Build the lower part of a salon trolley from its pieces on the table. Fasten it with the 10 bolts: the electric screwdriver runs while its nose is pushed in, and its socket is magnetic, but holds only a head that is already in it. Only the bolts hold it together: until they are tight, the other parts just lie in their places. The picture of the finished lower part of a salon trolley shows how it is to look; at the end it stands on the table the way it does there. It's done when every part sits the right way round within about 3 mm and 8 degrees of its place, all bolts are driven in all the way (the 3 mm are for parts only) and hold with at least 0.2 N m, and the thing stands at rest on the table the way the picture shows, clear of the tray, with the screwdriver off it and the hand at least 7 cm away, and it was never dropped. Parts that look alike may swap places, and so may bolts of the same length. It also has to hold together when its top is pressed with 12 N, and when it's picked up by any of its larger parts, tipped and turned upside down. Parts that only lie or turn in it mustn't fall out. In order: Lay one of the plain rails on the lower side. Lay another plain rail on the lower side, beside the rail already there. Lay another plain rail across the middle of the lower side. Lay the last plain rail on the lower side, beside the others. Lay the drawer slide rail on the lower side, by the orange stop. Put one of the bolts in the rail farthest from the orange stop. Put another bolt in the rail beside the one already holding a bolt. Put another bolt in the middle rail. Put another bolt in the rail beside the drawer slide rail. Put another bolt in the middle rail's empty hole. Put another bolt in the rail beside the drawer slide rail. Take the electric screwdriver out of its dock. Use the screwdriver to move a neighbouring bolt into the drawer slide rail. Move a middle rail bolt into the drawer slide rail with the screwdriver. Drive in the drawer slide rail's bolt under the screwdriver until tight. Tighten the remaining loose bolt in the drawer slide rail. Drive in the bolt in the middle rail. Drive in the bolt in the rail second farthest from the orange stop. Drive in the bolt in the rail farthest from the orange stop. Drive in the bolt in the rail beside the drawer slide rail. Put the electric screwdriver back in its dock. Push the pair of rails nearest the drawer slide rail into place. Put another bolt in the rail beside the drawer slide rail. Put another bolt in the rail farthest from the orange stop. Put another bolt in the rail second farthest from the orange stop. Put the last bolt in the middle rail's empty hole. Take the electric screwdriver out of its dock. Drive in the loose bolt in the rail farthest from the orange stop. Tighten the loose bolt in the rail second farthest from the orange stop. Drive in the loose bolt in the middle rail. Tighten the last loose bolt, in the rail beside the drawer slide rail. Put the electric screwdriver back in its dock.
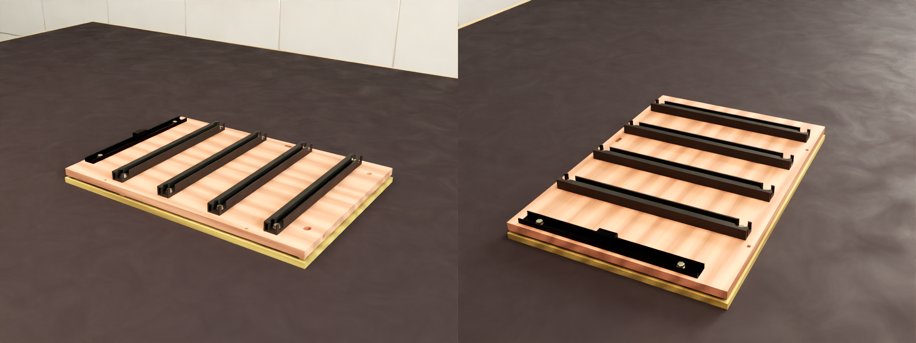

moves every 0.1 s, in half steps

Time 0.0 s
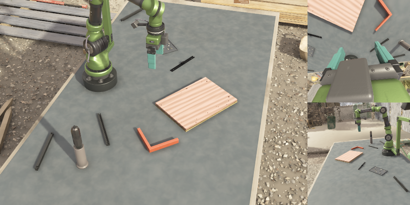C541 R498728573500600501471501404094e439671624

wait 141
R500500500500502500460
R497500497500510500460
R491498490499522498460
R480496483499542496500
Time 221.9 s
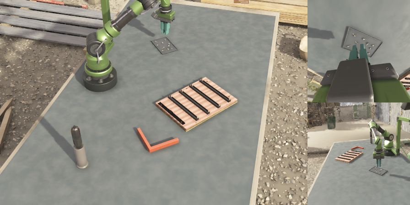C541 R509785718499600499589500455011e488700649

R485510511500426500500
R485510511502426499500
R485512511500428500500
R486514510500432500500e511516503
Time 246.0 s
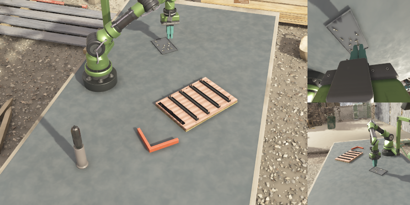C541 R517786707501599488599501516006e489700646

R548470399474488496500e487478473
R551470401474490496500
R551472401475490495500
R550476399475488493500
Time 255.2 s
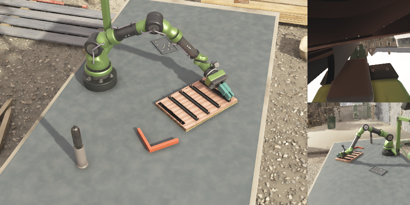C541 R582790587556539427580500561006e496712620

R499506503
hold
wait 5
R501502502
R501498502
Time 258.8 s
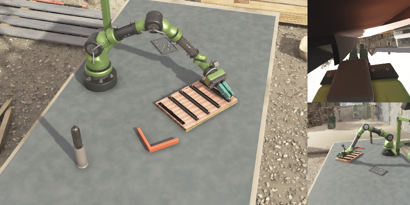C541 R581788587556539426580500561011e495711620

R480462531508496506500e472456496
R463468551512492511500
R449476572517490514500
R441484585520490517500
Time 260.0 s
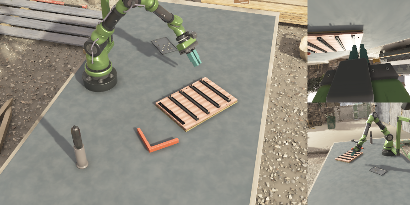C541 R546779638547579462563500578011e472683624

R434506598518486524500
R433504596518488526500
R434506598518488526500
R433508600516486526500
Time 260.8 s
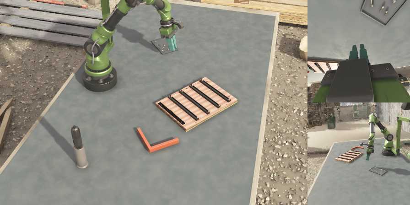C541 R517784678519598489547501588011e475685628

R434524592514488525500
R436526585512488526500
R450530570508490520500
R465536549506494513500e535536518
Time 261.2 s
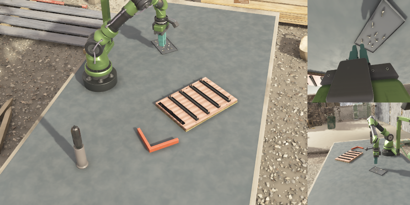C541 R506789694504600497539501592011e483692634

R480534525504496507500
R492526509
R500514500
hold
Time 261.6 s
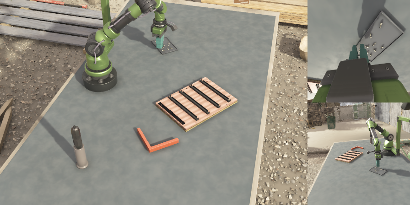C541 R502795699499600499537501593011e487696636

hold
hold
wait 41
R502500499
R510502497499502496500
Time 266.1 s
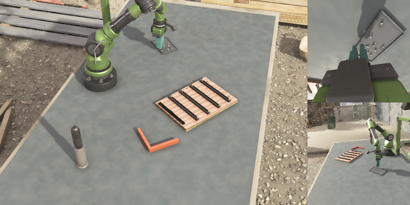C541 R502795699500600499537501593011e487696635

R519502492497504490500
R532506488493506483500
R541510483492506481500
R532512488493504485500
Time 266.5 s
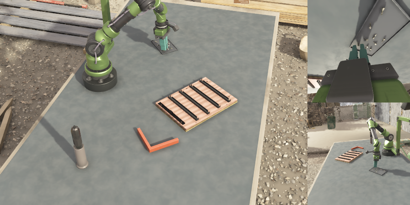C541 R509797696511599495541501591011e486695638

R519514492495504491500
R507512496
R503510497499500498500
hold
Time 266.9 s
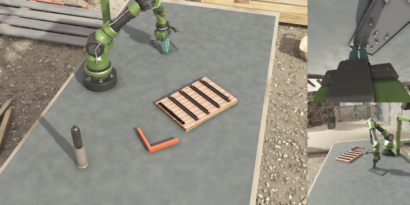C541 R511799695514599493542501591011e486696640

hold
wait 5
R497502499
hold
R500500500
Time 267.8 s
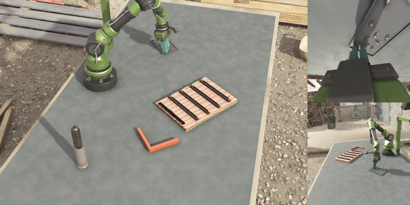C541 R511799695514599493542501591011e486696640

hold
hold
R500500500500500500497
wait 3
R500500500500500500497
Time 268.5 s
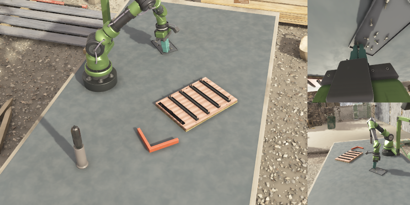C541 R511799695514599493542501591007e486696640

hold
hold
hold
hold
R500500500500500500508
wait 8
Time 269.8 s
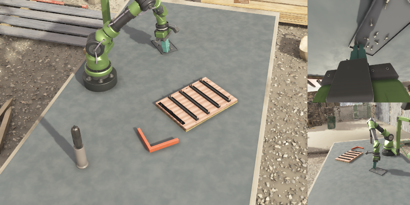C541 R511799695514599493542501591006e486696640

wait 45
R500500500500500500504
R500492500
R499480498
R503464495499502498500
R507452487499502496500
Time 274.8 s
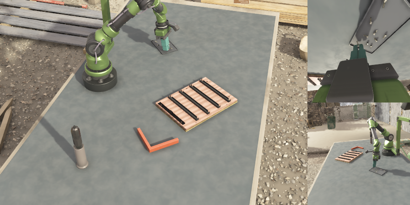C541 R511795695514599493542501591006e484693638

R517450467496504493500
R529454445493506490500
R540462425491510484500
R546466412490510480500e459468469
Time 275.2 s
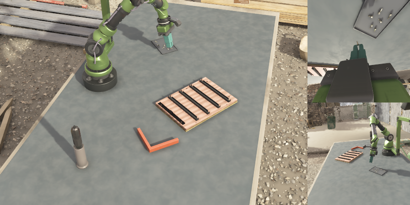C541 R516785684521597488546501589006e476686633

R548470406487510479500
R548472406487512479500
R550474403487512479500
R549476401485512479500
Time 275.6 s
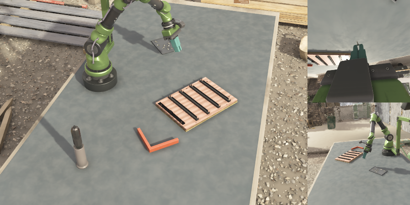C541 R526780667533592479553500585006e468680628

R548484399485512479500
R551492401485512479500
R551496401485512479500
R551496401485512479500e509506482
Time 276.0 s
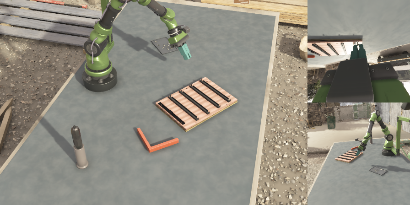C541 R538777643545582465561500579006e466679626

R548496399483512480500
R546496398484512482500
R546496398484510482500
R547500400481510481500
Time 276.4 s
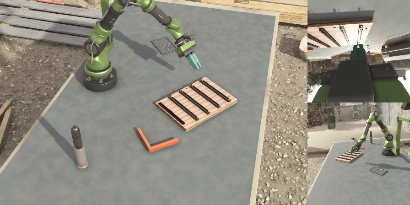C541 R548776621552571452567500574006e469682623

R547502402481512481500
R548502404482512483500
R545504402482512483500e537534476
R543508403482512483500
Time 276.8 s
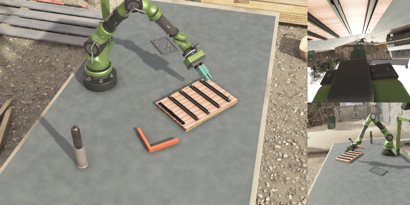C541 R558777601556556439573501568006e476687619

R543512401482512483500
R543514407481510485500
R533522425484508488500
R525532444489506491500
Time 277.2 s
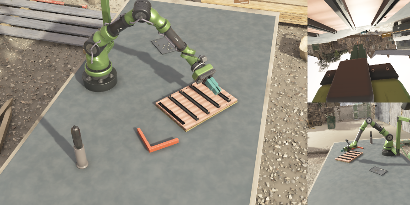C541 R567780581556542429579501562006e484697615

R515538468494504494500
R507536487
R502526499
R500516500
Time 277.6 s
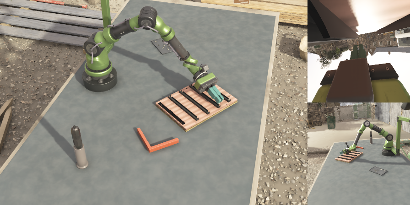C541 R569787577556538426580500561006e489703614

hold
hold
hold
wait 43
R500504500
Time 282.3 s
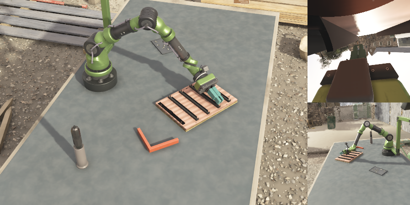C541 R569788577556538427580500561006e490704614

R500508500
R501510502e504508492
R501508502
R500506500
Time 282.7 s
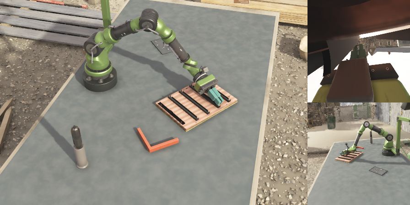C541 R569790577556538427580500561006e490705613

R498506501
hold
R498504501
hold
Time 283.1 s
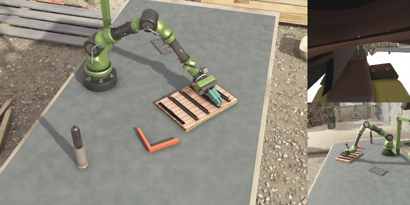C541 R569790578556538427580500561006e491706613

R500502500
hold
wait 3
R500498500
R500496500
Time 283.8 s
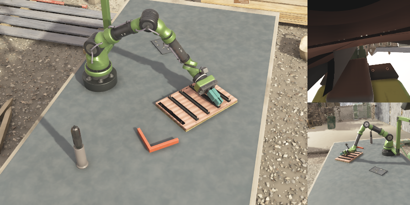C541 R569790578556538427580500561006e491706613

R501496497
hold
R501500497
R500502500
R500504500
